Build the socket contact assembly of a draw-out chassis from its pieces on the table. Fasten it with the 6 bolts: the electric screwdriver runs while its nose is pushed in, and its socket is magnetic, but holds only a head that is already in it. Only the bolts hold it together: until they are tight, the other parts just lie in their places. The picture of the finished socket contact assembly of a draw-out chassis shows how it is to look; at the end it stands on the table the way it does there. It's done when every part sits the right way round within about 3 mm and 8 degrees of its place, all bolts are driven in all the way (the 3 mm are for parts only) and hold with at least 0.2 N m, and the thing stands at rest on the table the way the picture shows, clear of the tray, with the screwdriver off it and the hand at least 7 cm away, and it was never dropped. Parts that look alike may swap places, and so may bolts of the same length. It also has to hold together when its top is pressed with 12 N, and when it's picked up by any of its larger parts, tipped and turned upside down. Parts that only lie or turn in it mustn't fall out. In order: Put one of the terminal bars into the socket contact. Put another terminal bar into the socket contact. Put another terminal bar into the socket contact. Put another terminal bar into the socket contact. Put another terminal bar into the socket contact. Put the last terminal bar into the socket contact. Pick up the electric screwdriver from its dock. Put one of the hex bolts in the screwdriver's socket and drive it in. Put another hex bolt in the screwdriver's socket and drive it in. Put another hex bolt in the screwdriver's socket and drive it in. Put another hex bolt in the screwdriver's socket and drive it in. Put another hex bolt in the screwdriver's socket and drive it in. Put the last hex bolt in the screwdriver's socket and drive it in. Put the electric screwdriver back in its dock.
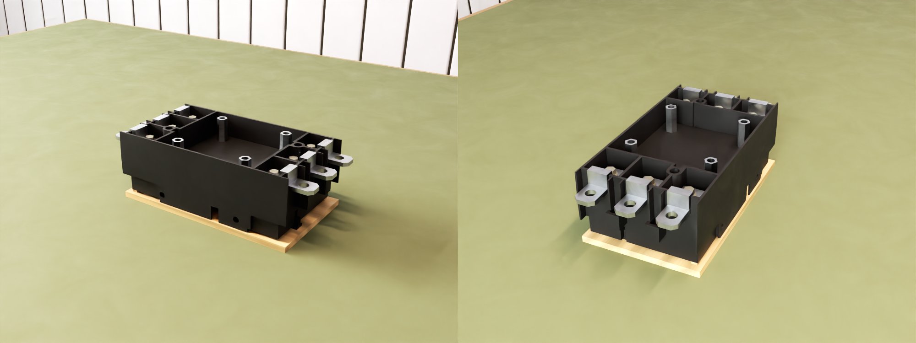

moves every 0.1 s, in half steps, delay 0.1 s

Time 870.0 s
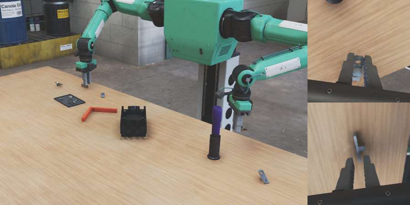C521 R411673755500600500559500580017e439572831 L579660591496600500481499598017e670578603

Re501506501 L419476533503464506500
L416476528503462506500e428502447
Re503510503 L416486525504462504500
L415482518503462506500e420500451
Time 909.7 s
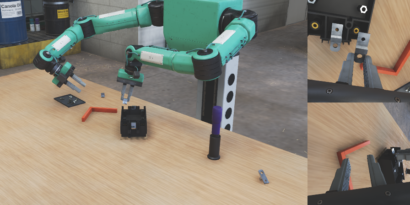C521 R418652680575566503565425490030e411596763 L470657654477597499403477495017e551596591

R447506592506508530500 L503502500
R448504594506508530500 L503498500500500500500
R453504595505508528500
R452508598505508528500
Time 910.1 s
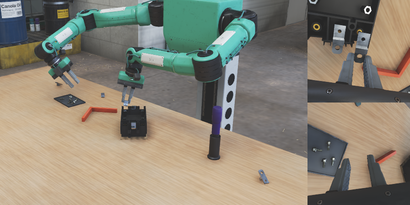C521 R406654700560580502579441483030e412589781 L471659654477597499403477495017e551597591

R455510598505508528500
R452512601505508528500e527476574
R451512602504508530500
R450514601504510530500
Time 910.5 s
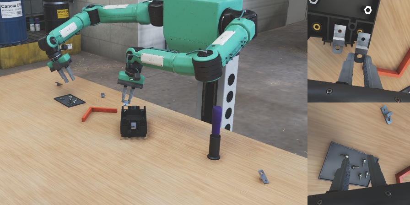C521 R396657721542591502588459476030e418584799 L471659654477597499403477495017e551597591

R448518602502510528500
R448518596502510528500 L500498500
R450518595501510530500
R451520594501510530500
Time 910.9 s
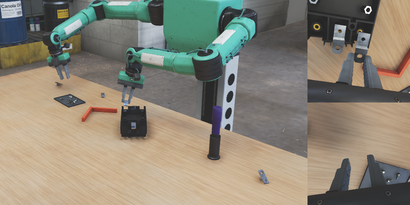C521 R384661742523597501593479469030e425580814 L471659654477597499403477495017e551597591

R453524595501510530500
R458528584499506523500
R467530570500504514500
R479526545500502508500
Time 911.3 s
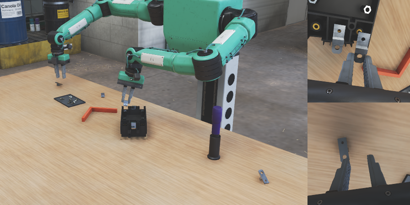C521 R374666761504600500593497463030e432577824 L471659654477597499403477495017e551597591

R492522521501502504500
R501512504
R503502500
hold
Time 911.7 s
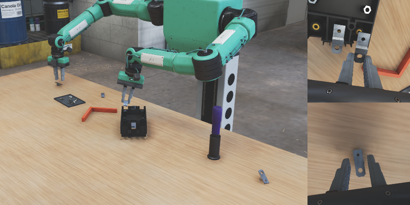C521 R371671767500600500592500462030e433577825 L471659654477597499403477495017e551597591

hold
hold
L503498500
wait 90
L501502499
L501508499
L501510499497500500500
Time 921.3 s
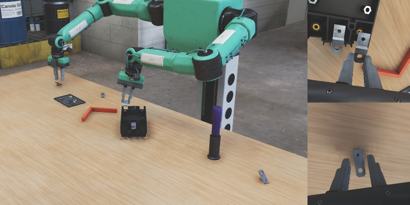C521 R371671767500600500592500462030e433577825 L471659654477597499403477495017e551597591

L503508500
L504504502
L507502502501500499500
L506500500502500490500
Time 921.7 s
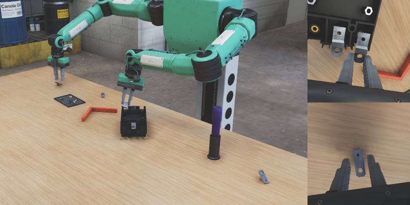C521 R371671767500600500592500462030e433577825 L471661654477597498403477495017e551598592

L504500499501500477500
L501500499501500469500
L501500499502500470500
L501500499502500482500
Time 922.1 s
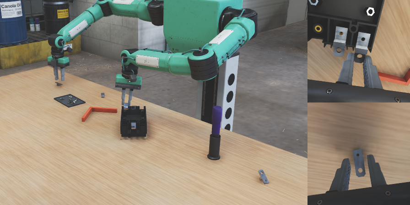C521 R371671767500600500592500462030e433577825 L471662654491600499400491495017e546597594

L501500499
L501502499
L501506501499500501500
L504510502
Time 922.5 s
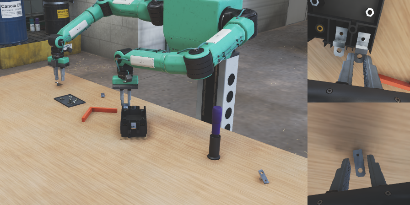C521 R371671767500600500592500462030e433577825 L471662654500600500400500495017e544597596

L504510502
L504508499
L504506499
hold
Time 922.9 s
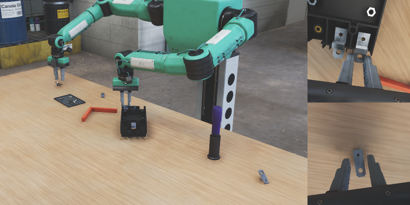C521 R371671767500600500592500462030e433577825 L471664654500600499400500495017e544598596

L503500500
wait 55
R503500500
R504508502
R504516502
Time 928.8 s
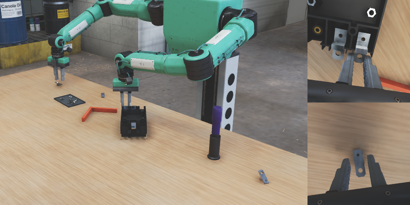C521 R371671767500600500592500462030e433577825 L471665654499600499400499495017e544598596

R503522503
R501522501 L501498499500500500515
R501520501 L501498499500500500506
R503516503
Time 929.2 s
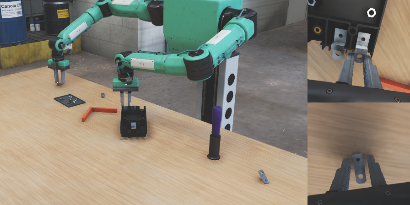C521 R371676767500600500592500462030e432578824 L471665653500600499400500495020e544598596

R503508503
R503502503 L500498500
hold
R503498500
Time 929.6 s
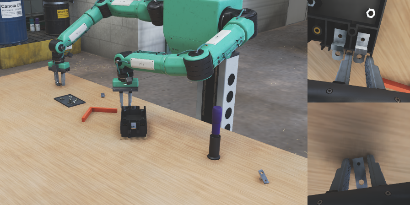C521 R371679768500600500592500462030e432578823 L471665653500600499400500495023e544598596

R503498500500500500470
hold
hold
hold
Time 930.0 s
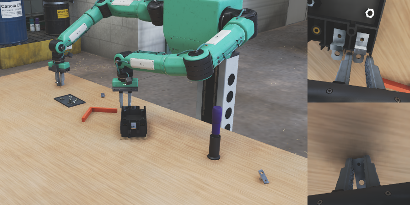C521 R371679768500600500592500462018e432578823 L471665653500600499400500495023e544598596

hold
L503488503
L501470504500500500507
L496448504506496503500
L491430503513490507500e509472486
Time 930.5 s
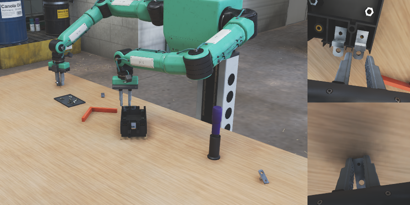C521 R371679768500600500592500462017e432578823 L470661654500600499400500495030e543597596

R503488497 L482424490518486510500
R506472494 L471430478524482513500
R516458473494496497500 L461442471529478513500
R528452445487490493500 L457448466531478512500
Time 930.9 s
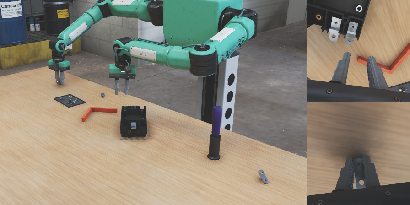C521 R372676767500600500593500462017e432578824 L465647651491599513402493483030e547593593

R537454423479486490500 L454450461531478512500
R543460415473482487500 L453452459531478512500
R547466411471480484500 L453452459532478511500
R547470411469480485500 L450452459532480511500
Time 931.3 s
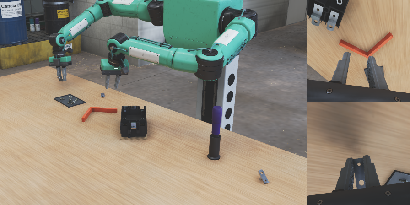C521 R379667751509598485596487474017e432577824 L455637643480592533406491466030e552596590

R546472406469482488500 L449454458532480511500
R546474403468482489500 L449458461532482508500e491510508
R548478402466482488500 L448468469531484506500
R549480406466482488500 L448482478527486505500
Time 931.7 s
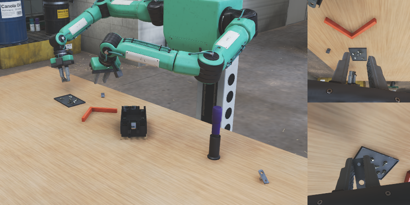C521 R389662731521592466596474491017e430579821 L444628634469581550413496452030e552598591

R550480408466482491500e479508470 L461500493517490503500
R549480406466484494500 L476510507
R550476402463484493500 L491510511
R549478404465486492500 L500506506501500501500
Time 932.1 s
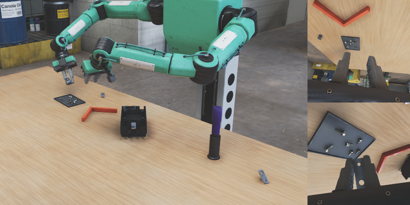C521 R399658711532579448594468510017e426581816 L436628634465575556415500447030e548600594

R548476402465486495500e476522457
R548478402465486495500
R547478405463488496500
R547480408463490496500
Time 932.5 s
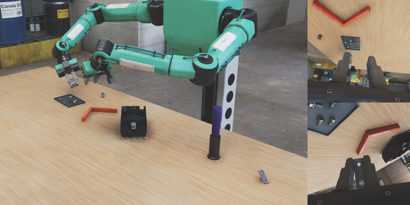C521 R408654691542563434591469528017e422585808 L436629634464574557415500447030e548602595

R547478411463490496500
R546476412462490498500e484540449
R546476412462492498500
R549476412462494498500
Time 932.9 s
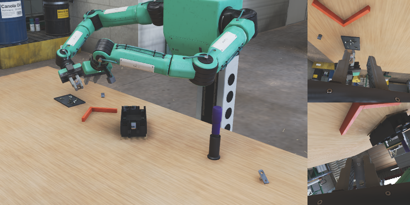C521 R417650672548542423588477542017e419593799 L436629634464574557415500447030e548602595

R550476413462494498500
R549476412463496499500
R550478408462496501500
R549480406462498501500e509574428
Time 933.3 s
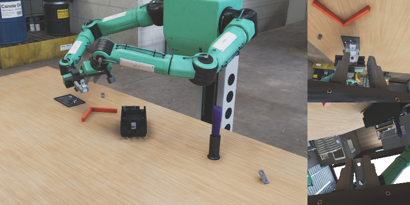C521 R427645653552520417585488551017e418605788 L436629634464574557415500447030e548602595

R546482412466498499500
R539482422475500499500
R531488440486500500500
R521492461494500500500
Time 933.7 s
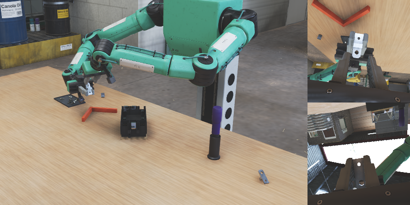C521 R436642635553501415585499553017e420619773 L436629634464574557415500447030e547602595

R510494479
hold
hold
hold
hold
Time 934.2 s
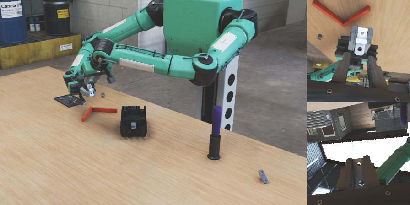C521 R437642631553500415585500553017e421621769 L436629634464574557415500447030e547602595

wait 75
L501500504
L498506507
L495512513501500499500
L494514514
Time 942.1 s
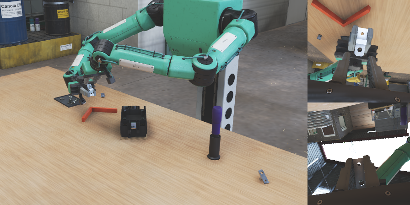C521 R437641631553500415585500553017e421621769 L435630635464574557415500447030e547602595

L494514514
L495514513
L498510510
L500506506
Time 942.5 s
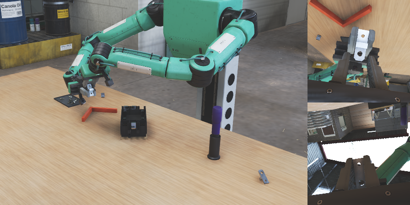C521 R437642631553500415585500553017e421621769 L433633638465574557415501447030e545604597

hold
hold
L503498500500500500470
hold
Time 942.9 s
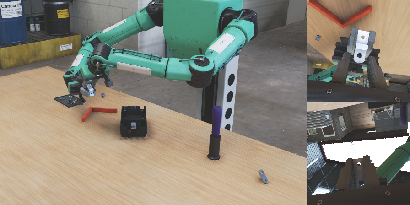C521 R437641631553500415585500553017e421621769 L433634638465574557415501447030e545604597

hold
hold
R504498502499500501500
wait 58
R503498500500500500515
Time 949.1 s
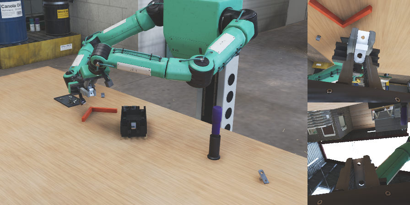C521 R437642632553500415585500553017e421622769 L433634638465574557415501447017e545604597

R503498500500500500513
hold
hold
hold
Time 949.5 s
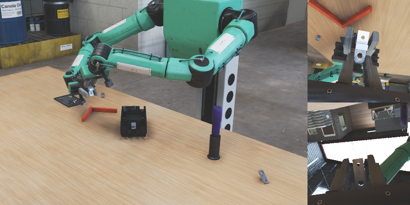C521 R437642632553500415585500553030e421622769 L433634638465574557415501447017e545604597

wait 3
R501496501
R494498514
R485498531
R480504552508500503500 L510490496499500501500
R483508569517500506500 L519484491496500501500
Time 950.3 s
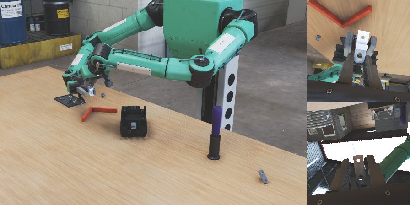C521 R435642636553501415585500553030e421621771 L433634638465574557415501447017e545604597

R487510576528502509500 L536484491487502501500
R493512573535502511500 L554492496477504502500e535478470
R497512572536502512500 L564504506470506504500
R500514572536502512500 L568512513466508502500
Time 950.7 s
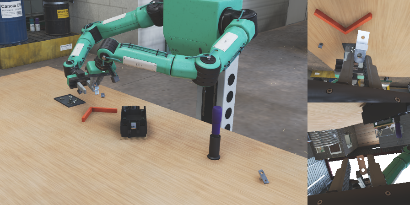C521 R432644651551522417586494551030e418609784 L441632637464580548415493448017e550602593

R501516574539502512500e491420539 L567520521465510501500
R503518569539502512500 L562520524466510499500
R505516569538504514500 L563522523465510498500
R507516571538504514500 L566520523465510498500e510470490
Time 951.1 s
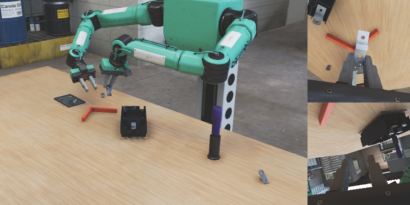C521 R432648666546548425588489547030e416593794 L454636641466590529412481457017e557598588

R505516569538506514500 L565522521465510498500
R506518567538506514500 L563524523465510495500
R507522565538506514500 L560526523466510494500
R507522565536508515500 L559522524466512494500
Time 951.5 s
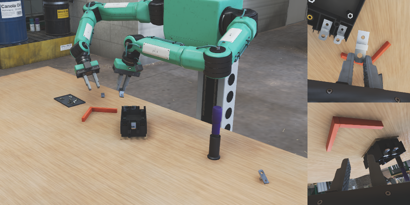C521 R433652680538570439591486540030e418582800 L467641645470595508408473470017e559592586

R510522568536508515500 L562526527465512492500
R511520570536508515500 L564530527465512492500e469482513
R511522570538508516500 L562538527466510491500
R510524568536508518500 L556542524468510489500
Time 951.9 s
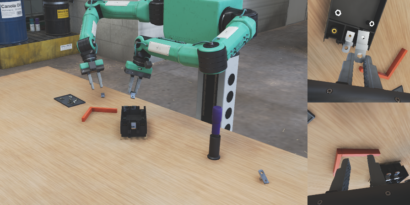C521 R434657695526587458594487530030e420579805 L479648651474596486405472485017e554589588

R510524568536510518500 L546542519471508489500
R510522568535510516500 L532540513478506491500
R511526570535510519500 L520536509486504494500
R511530567535510519500 L510530504
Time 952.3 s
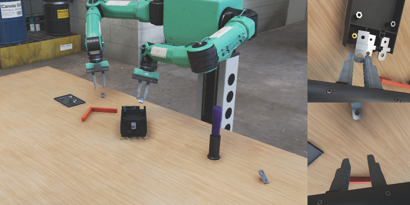C521 R436663709512597480597492521030e421578807 L488657655480593469403477495017e547590592

R511534555529508516500 L506516500e497504503
R509536544524506513500
R506534530514504509500 L503498500
R502530514e493502484
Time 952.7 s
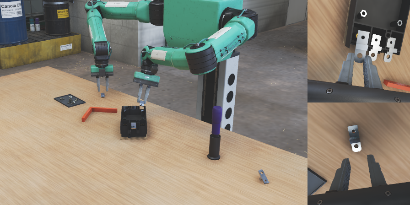C521 R437670720500600499599500515030e420580805 L488660655480593468403477495017e545591593

R501518504501500501500
hold
hold
hold
